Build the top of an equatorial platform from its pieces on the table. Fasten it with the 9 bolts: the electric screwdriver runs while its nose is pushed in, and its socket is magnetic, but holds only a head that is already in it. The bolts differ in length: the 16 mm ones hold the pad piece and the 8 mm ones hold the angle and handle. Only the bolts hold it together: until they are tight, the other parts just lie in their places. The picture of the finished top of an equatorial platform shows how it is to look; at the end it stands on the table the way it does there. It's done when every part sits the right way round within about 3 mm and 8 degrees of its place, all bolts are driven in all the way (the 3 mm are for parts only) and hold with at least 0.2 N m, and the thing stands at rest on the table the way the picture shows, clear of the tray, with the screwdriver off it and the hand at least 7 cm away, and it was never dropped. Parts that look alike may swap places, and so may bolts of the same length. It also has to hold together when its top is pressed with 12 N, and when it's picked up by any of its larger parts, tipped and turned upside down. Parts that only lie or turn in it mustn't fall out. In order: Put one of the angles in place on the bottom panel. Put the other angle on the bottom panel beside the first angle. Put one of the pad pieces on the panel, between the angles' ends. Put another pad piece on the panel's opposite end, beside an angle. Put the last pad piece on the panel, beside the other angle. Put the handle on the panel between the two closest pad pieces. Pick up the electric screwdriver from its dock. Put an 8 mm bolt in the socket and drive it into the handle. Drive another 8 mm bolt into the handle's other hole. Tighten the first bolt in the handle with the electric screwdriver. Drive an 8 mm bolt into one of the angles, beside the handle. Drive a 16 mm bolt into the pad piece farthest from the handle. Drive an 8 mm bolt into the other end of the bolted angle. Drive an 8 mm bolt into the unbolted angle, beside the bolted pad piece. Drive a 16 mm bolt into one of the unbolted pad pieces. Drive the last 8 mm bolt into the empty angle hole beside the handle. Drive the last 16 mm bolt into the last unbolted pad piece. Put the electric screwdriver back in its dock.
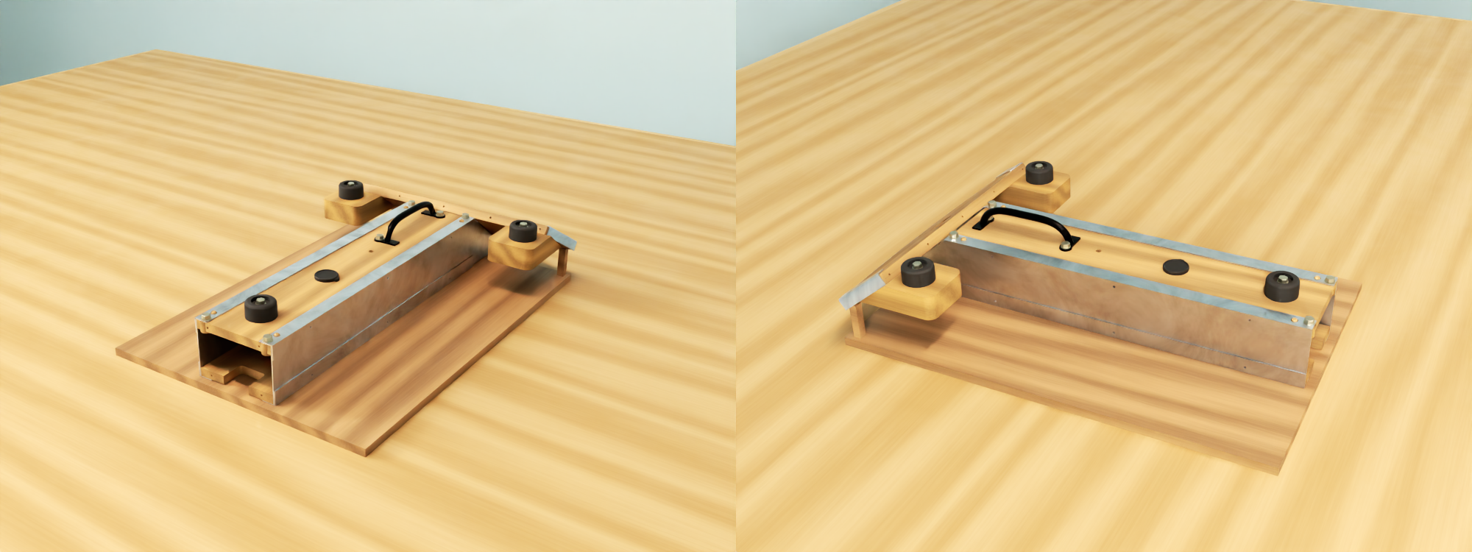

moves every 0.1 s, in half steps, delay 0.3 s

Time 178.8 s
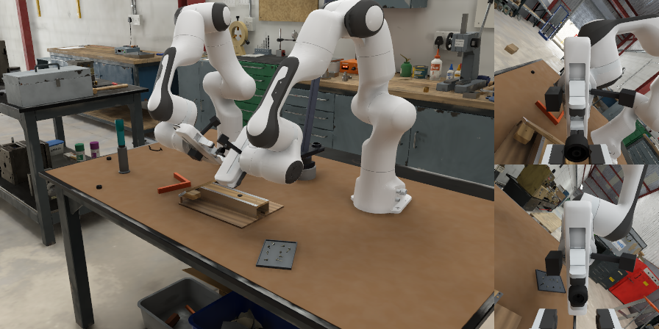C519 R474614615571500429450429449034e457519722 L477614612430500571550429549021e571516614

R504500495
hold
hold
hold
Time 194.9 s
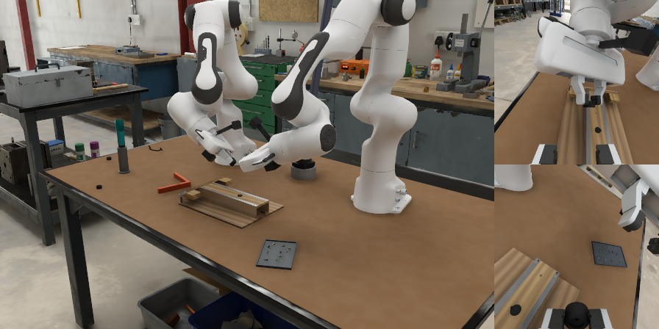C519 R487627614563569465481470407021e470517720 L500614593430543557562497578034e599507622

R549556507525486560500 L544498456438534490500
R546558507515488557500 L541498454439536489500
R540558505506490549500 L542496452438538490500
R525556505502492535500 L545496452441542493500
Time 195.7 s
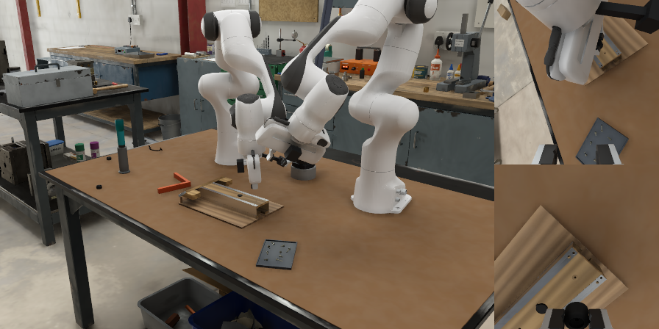C519 R503648616502600500504500400021e486526706 L519612574453584527588544516034e614507632

L567494467473558470500
L565494468473558470500
L563494472472556471500
L555496475475546477500
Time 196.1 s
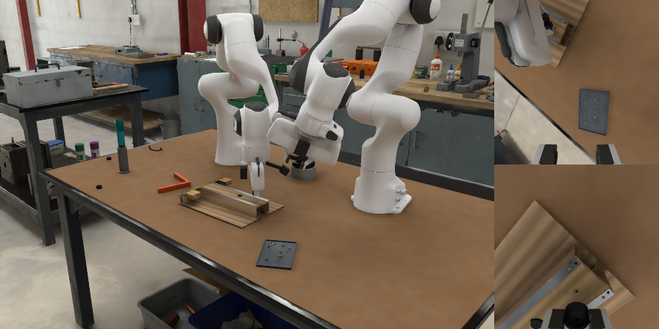C519 R503652616499600500505500400021e487527705 L531611567471594519591533476034e616507634

L544498479480534483500
L529500487488522490500
L514500493494512495500
L504498498497504497500
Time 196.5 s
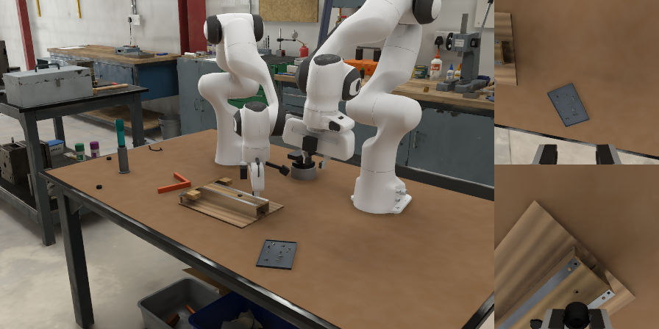C519 R503652616500600500505500400021e487527705 L543610560495600506578508438034e618508638

hold
L500500500
hold
hold
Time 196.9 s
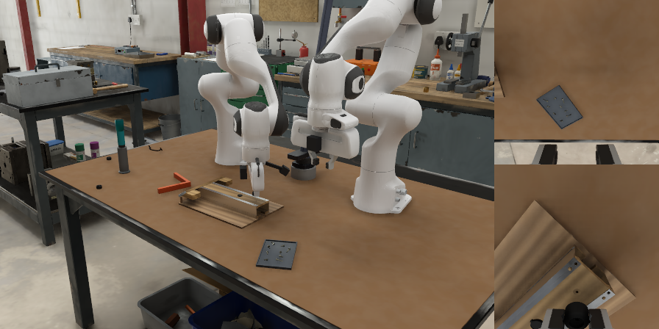C519 R503652616500600500505500400021e487527705 L547609559500600500570500429034e619508640

hold
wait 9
R500506500
R498512499
R498518499501500498500
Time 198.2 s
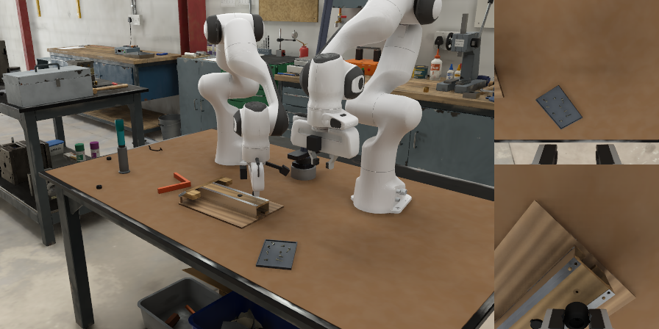C519 R503652616500600500505500400021e487527705 L547610558500600500571500429034e619508640

R500522497
R501520498
R501512498
R500504500
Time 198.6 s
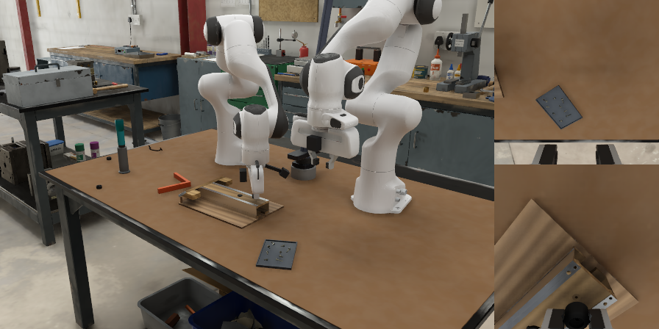C519 R503656616500600501505501400021e486529703 L547610558500600500571500429034e619508640

hold
hold
R500500500500500500515
R500500500500500500508
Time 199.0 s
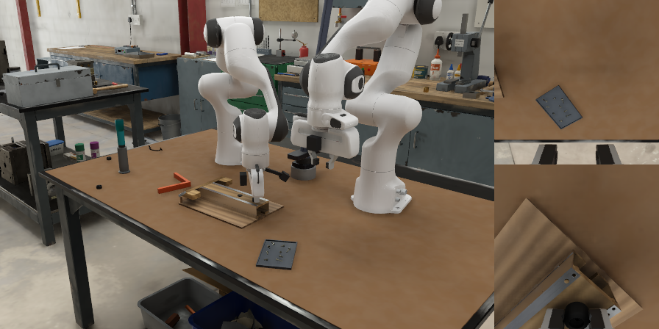C519 R503658616500600500505500400021e487530702 L547610558500600500571500429034e619508640

hold
hold
hold
R500498500
R500496500
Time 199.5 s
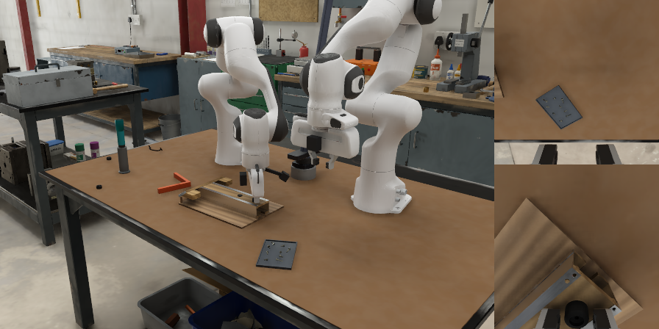C519 R503658616500600500505500400029e487530702 L547610558500600500571500429034e619508640

R501486498
R501474498
R500470500e504486517
R497474500
R500486500
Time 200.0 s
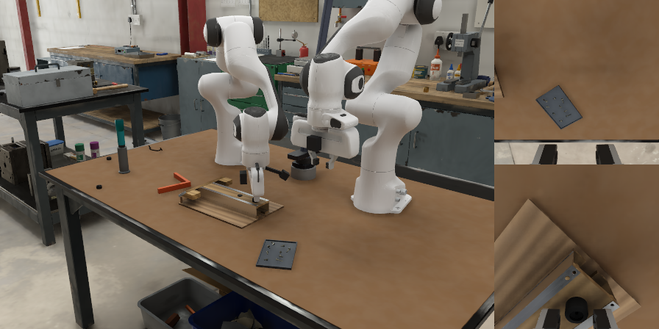C519 R503655616500600500505500400029e486529703 L547610558500600500571500429034e619508640

R498494499
hold
hold
R500500500
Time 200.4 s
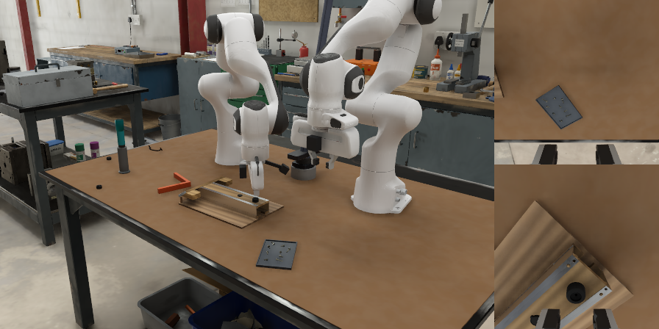C519 R503651616500600500505500400029e487527705 L547610558500600500571500429034e619508640

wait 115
R500498500
R499494502
R495488503500502500500
R485480506500506500500
R467478514500514500515
R447480523500522500500
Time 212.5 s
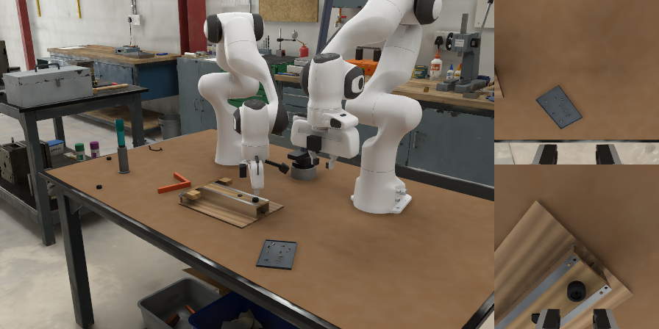C519 R503650616500600500504500400029e487526706 L547610558500600500571500429034e619508640

R426486532500530500500
R411492538500536500500
R403498544501538498500
R401502547503538500500
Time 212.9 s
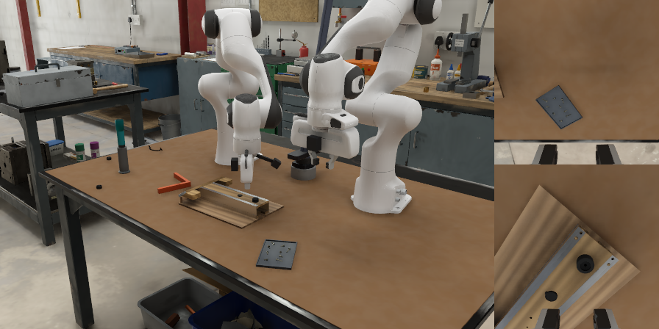C519 R492646621500600500489500401044e483522712 L547610558500600500571500429034e619508640

R401502547502540501500
R402502546500540500500
R400502545500540500500
R402502543502540501500
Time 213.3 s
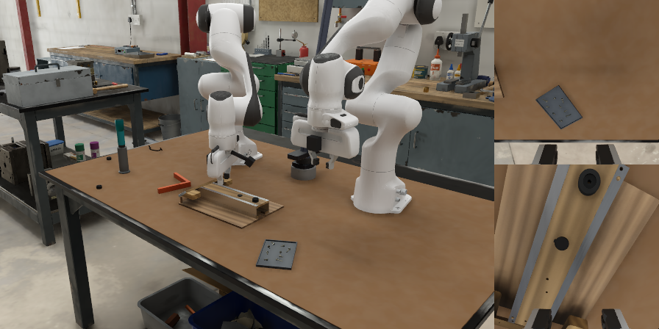C519 R472646630501600500461500408044e478518717 L547610558500600500571500429034e619508640

R402500543502540501500
R402500543502538501500
R403500544500538500500e484496510
R403500544500540500500
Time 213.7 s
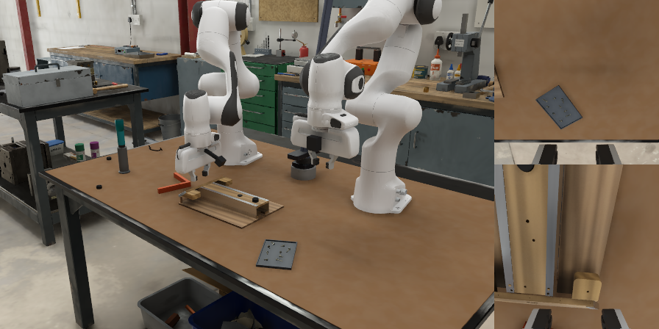C519 R453646638501600500439500421044e474516720 L547610558500600500571500429034e619508640

R402498543500540500500
R400500545502540501500
R400500545502540501500
R400500545500540500500
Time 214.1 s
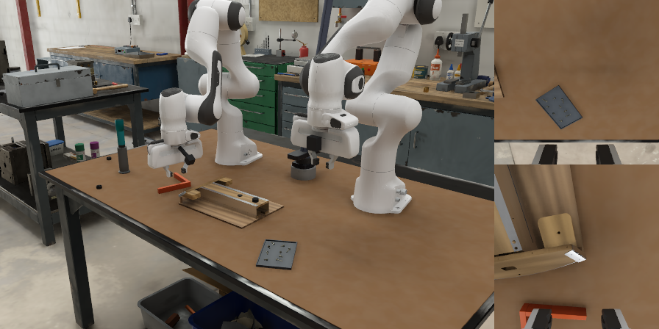C519 R432646648501600500418501442044e470515723 L547610558500600500571500429034e619508640

R402498543500540500500
R403498542502540501500
R403500542502540501500
R401500540500538500500
